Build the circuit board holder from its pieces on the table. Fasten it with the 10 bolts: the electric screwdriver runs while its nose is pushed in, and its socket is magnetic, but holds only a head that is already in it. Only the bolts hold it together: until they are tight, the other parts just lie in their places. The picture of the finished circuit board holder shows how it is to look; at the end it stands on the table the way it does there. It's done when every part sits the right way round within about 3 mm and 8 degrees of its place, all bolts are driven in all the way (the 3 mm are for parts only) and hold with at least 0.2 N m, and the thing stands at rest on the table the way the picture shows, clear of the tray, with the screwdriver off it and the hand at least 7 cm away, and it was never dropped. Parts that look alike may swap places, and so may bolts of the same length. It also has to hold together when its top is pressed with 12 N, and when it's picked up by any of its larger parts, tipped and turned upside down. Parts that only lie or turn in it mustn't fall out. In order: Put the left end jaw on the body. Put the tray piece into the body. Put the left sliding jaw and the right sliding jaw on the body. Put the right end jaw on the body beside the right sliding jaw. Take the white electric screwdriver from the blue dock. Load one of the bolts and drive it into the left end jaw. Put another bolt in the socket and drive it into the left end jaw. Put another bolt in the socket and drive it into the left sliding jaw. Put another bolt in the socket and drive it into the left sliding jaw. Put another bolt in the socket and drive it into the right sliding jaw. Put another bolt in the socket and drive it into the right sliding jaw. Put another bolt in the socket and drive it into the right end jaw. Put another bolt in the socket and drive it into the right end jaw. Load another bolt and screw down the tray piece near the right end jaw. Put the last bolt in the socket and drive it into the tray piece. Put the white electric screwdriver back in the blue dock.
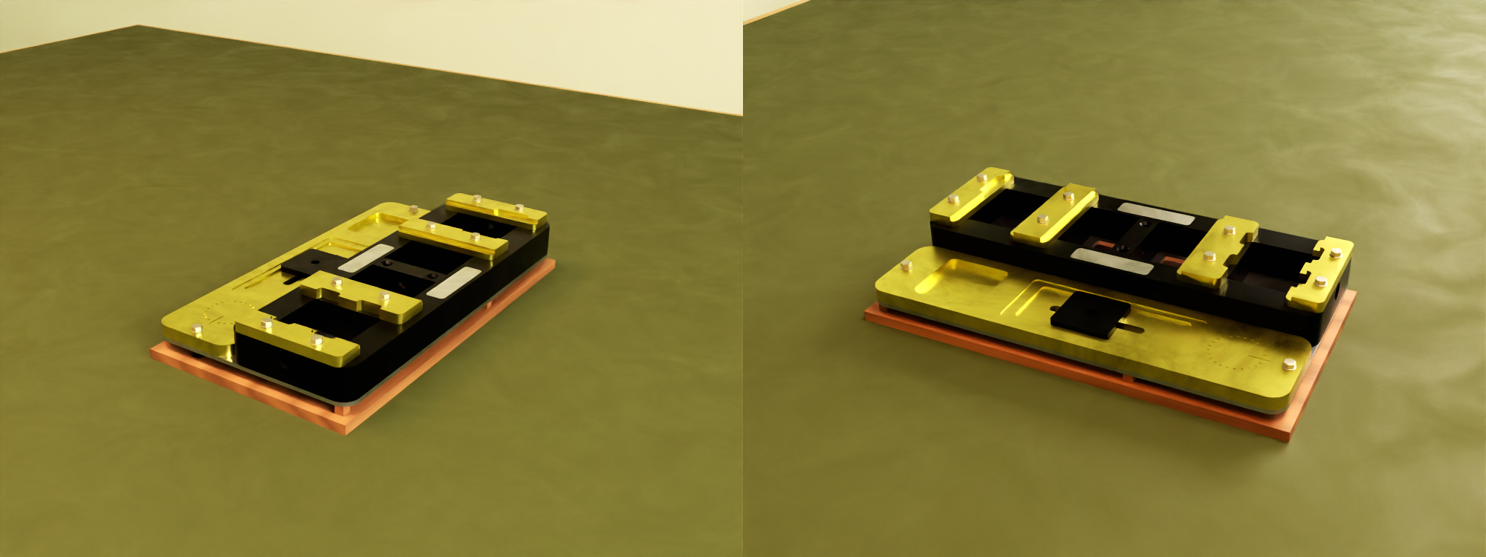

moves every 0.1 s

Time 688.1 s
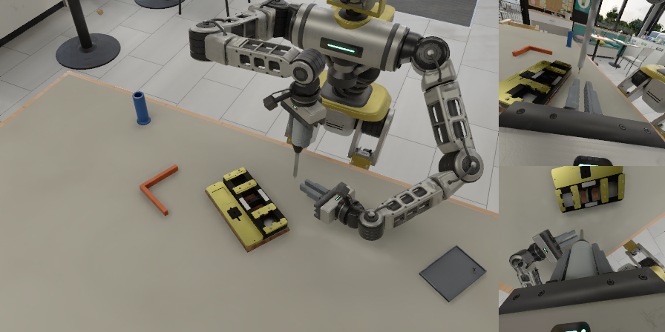C547 R533696452500600500444500583038e475652494 L540735449431516571572500570010e638713447

R485503480 L532504483491501493500
R479509473 L539505481489501491500
R474513467 L544506479487501490500
R471516463 L547507478486501489500
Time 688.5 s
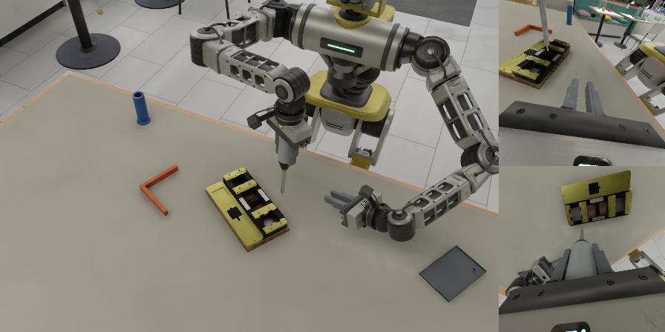C547 R523701439500600500444500583038e475655493 L558737440436538566572502569015e649705446

R471517462 L548507477486501489500
R472518463 L547506476486501489500
R473518464 L546505477486501489505e522476502
R476517469 L547505477486502489503
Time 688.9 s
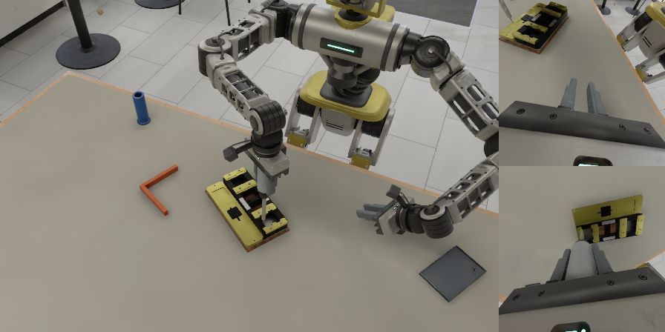C547 R510709423500600501444500583038e480660489 L579740430445562556574504567019e660695447

R482515476 L548505476486502489500
R489512485 L548505476486501488500
R495508492 L548505476486501488500
R498504496 L549505476486502488500
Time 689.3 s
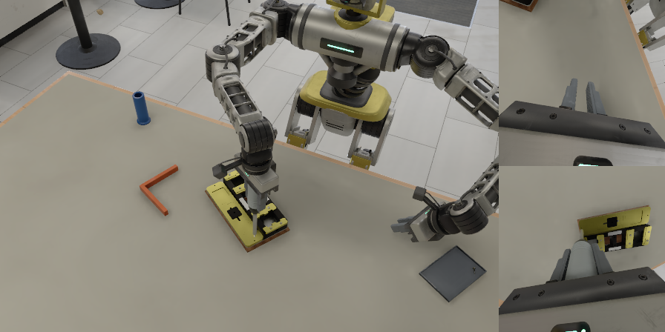C547 R506714417500600500444500583038e485663486 L601742420459581542576505565018e668687451

L549505476486502488500
L548505476487502488500
L548505476487502488500
L549504476486502488500
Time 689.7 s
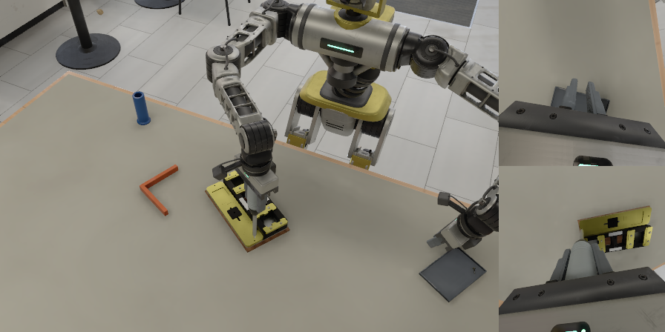C547 R506715417500600500444500583038e485664486 L623744409476594525579503562018e674681454

L550504475486502488500
L547507476487502488500
L543510479488502489500
L535513483489501490500
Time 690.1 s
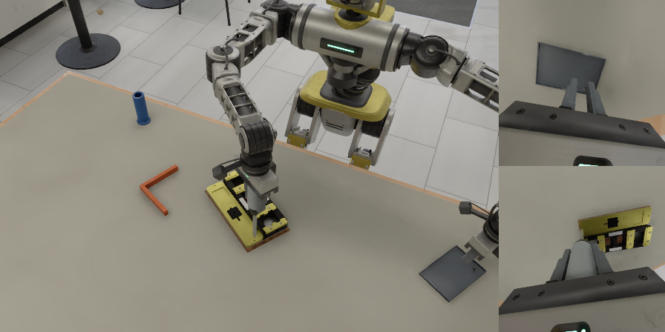C547 R506714417500600500444500583038e485663486 L643748400494600508581501559018e678678458

L526515487491501492500
L516515492495501495500
L508511497497500497500
L502507499
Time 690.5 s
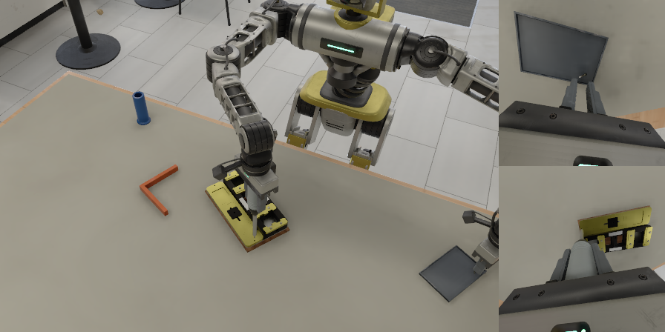C547 R506714417500600500444500583038e485663486 L649753397501600500581499558018e678678459

hold
hold
hold
hold
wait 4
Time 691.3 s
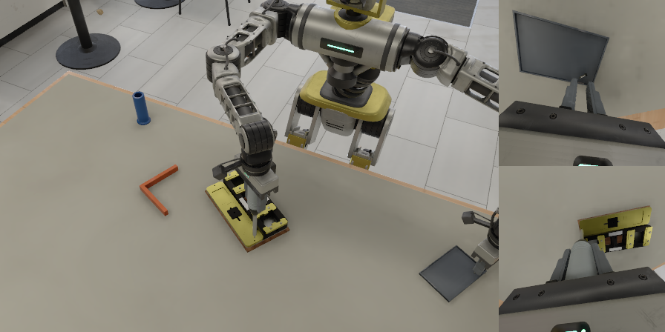C547 R506714417500600500444500583038e485663486 L649754397501600500581499558018e678679459

hold
hold
hold
hold
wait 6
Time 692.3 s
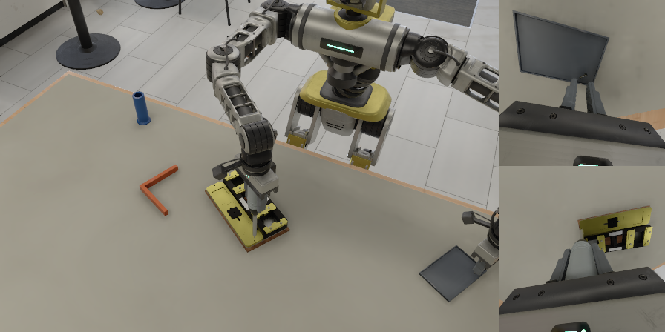C547 R506714417500600500444500583038e485663486 L649754397501600500581499558018e678679459

hold
hold
hold
hold
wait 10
